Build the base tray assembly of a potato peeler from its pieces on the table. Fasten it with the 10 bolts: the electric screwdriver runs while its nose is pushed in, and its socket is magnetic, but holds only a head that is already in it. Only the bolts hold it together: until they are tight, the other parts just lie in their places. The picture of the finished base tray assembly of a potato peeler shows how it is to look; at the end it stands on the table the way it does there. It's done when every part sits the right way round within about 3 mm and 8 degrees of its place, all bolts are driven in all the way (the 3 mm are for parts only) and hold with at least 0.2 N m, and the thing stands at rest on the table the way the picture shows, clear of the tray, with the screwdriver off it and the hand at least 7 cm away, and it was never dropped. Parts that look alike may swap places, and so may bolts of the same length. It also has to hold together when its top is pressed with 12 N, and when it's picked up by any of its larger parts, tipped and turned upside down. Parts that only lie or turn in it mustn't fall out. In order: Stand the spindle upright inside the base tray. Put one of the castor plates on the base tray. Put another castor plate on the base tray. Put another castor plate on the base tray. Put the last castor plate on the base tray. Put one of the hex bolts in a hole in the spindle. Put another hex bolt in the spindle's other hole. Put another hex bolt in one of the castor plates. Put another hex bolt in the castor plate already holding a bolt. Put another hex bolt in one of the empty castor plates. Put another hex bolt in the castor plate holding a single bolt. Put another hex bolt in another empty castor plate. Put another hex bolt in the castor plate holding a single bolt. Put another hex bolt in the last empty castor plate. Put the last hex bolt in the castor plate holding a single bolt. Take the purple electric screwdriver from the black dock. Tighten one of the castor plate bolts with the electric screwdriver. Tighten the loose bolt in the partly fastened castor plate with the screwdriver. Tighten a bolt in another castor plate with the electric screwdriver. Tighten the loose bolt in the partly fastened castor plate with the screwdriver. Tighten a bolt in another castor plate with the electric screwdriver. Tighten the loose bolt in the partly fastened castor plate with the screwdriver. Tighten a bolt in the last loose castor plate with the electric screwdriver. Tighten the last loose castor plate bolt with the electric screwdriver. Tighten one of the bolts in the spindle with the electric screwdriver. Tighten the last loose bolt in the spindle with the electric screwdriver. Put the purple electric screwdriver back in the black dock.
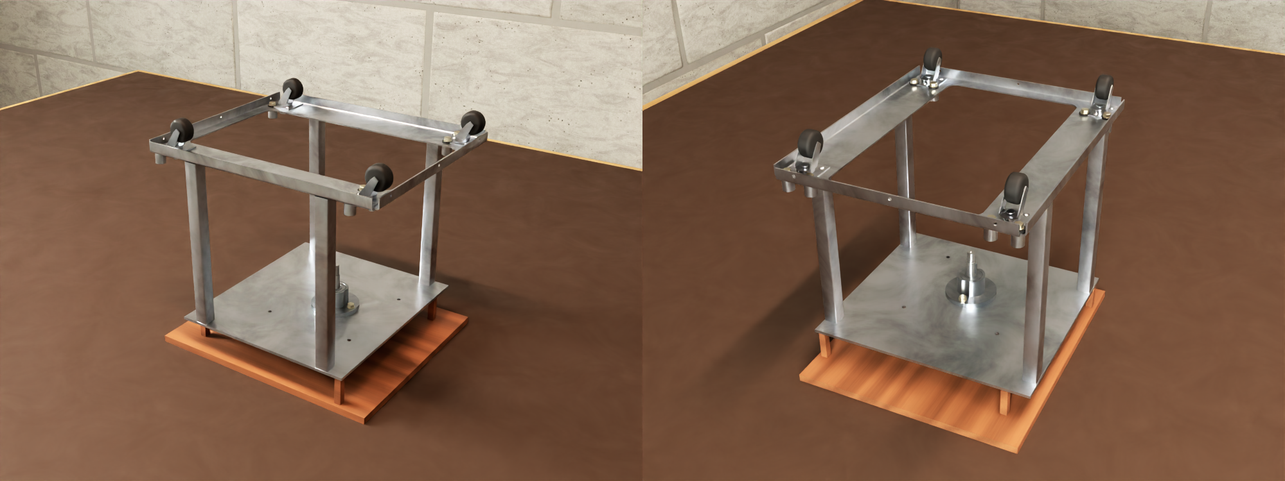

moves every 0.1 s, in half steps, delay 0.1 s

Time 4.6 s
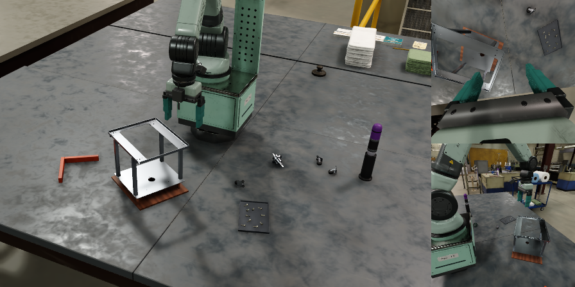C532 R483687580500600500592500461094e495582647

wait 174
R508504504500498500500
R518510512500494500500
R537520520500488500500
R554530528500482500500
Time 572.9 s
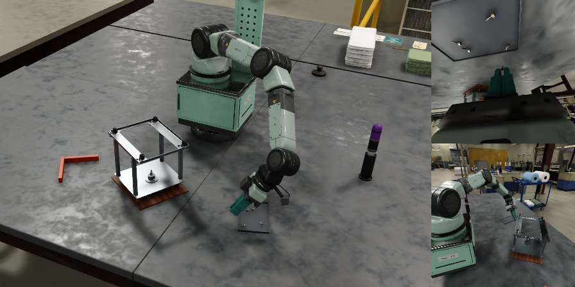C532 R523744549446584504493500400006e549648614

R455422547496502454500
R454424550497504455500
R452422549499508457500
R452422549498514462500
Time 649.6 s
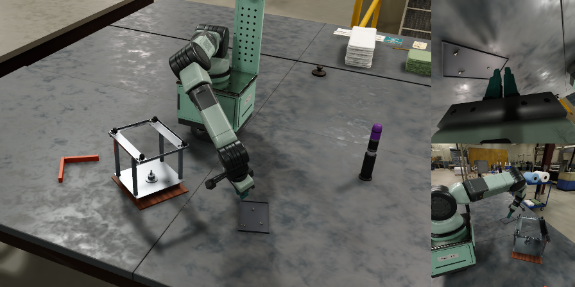C532 R533743565520589542437479575010e486648603

R542538500492440469500
R532528500493456476500
R522518499496472483500
R510508500497486492500
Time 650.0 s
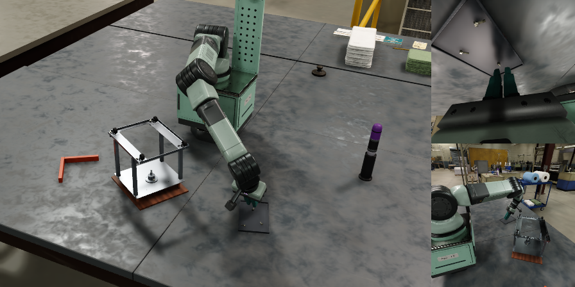C532 R540750565521587545412496547010e492660601

hold
R500500500500500500500
hold
R500500500
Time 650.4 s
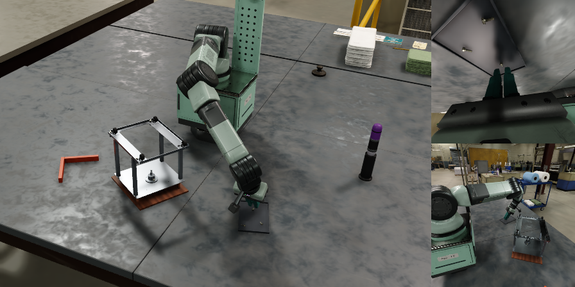C532 R541751565521587546409500542010e493661600

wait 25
R500506500500496500500
R500510500499492498500
R501512502
R500510500
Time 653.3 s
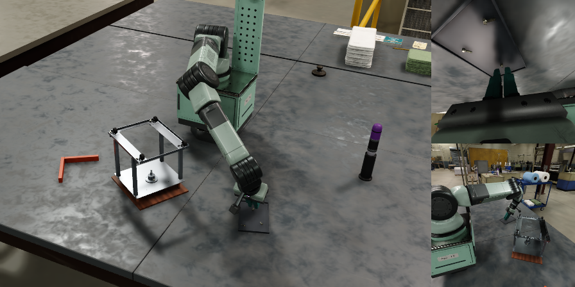C532 R541752565520586546408500540010e493663600

R500508500
R499506498
hold
R498502501
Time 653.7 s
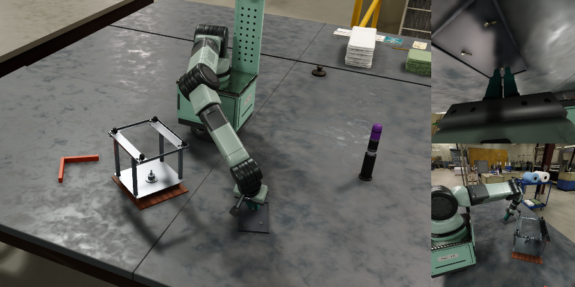C532 R541754565520587546408501539010e494664600

R501502502
R500502500
R500502500500500500497
hold
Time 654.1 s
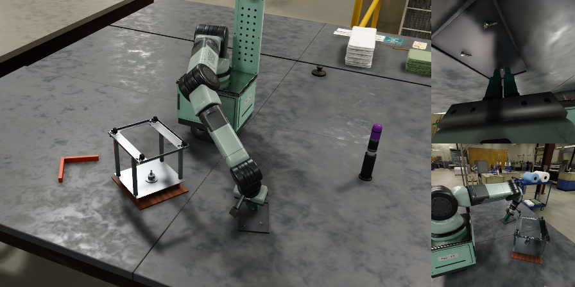C532 R541754565520587546408501539010e494664600

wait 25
R500498500
R500494500500502503500
R500490497501506504500
R501486492501516509500
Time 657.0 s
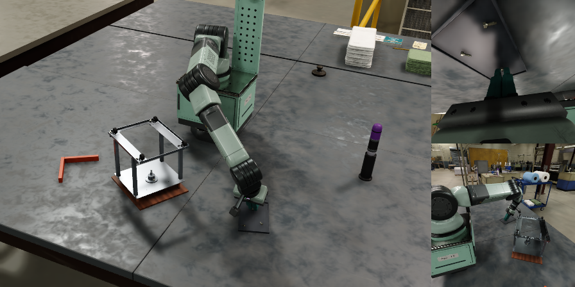C532 R541754565520587546408500539007e494663600

R501484487502530516500
R500486480503548528500
R501490474504562534500
R501494470504568536500
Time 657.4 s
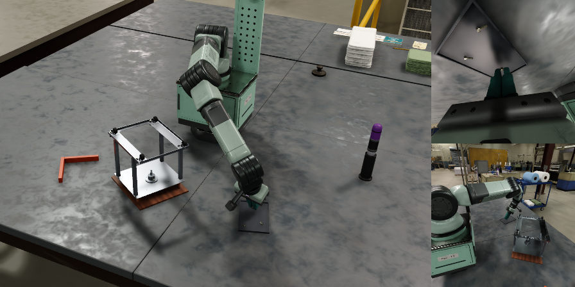C532 R541751563518588543420488558007e496660600

R500498468502574538500
R501500467502576538500
R498502467501576536500
R496502466500578534500
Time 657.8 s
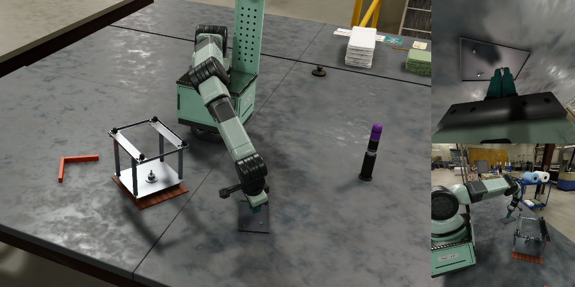C532 R542750556515592536465471589007e502658600

R496502466499578533500
R494502465498582531500
R493502466498580528500
R490502465498584528500
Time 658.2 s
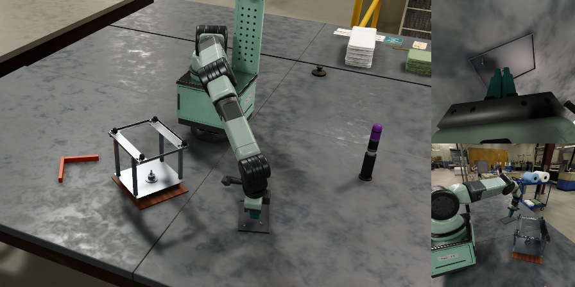C532 R541751549511595528526470592007e508658600

R491502467497584527500
R490502468496584525500
R488504469495584523500
R488506469494584522500
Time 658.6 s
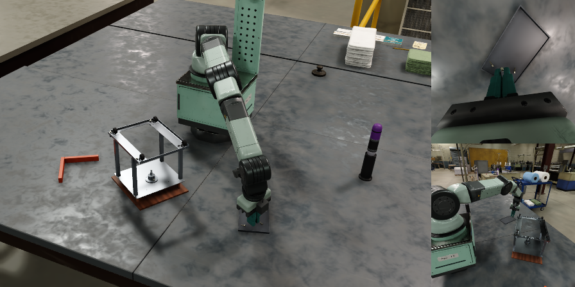C532 R538751542507598521579482558007e513660601

R489508471491578519500
R491510477493564515500
R490510483495550511500
R493508490497530507500
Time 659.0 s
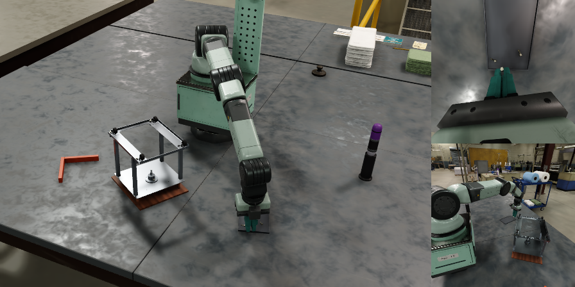C532 R536752537503599514599495513007e516662601

R499504496498516504500
hold
R500502500
hold
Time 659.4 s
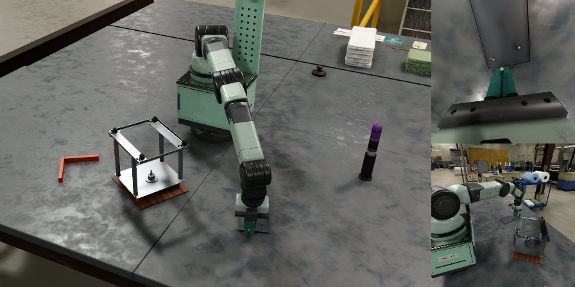C532 R536754535501599512600500492007e517664601

hold
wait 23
R500502500
R499506498501502502500
hold
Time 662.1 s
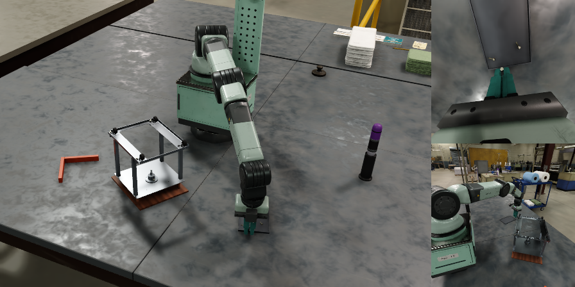C532 R535754535501599512600500493007e517664601

R502504499
hold
R500504500
hold
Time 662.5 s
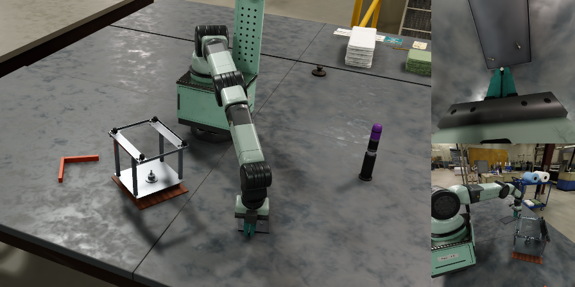C532 R536755534500599512600501492007e518667601

hold
hold
R500502500
hold
hold
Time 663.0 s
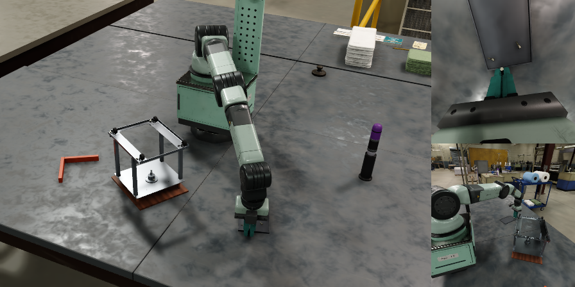C532 R535755534500599512600501492007e517668601

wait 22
R500500500500500500504
hold
hold
hold
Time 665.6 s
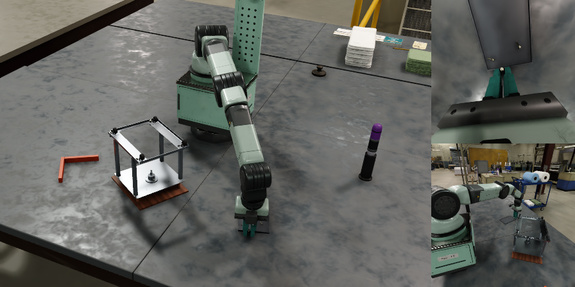C532 R535756534500599512600501492011e517668601

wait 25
R500498500497500500500
R500498500494500499500
R499494498486500500500e486438498
R500494497475500503500
R502490499461498504500
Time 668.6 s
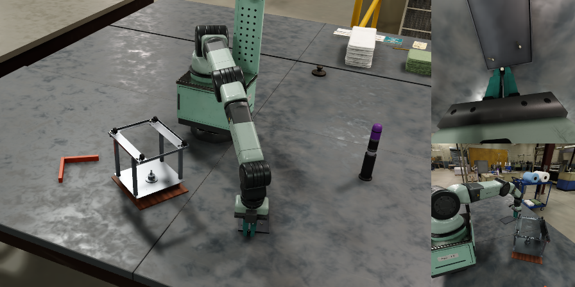C532 R535755534500600507600500492011e516661601

R500492500452498505500
R500490503444500504500
R500492503441500503500
R500492503446500504500
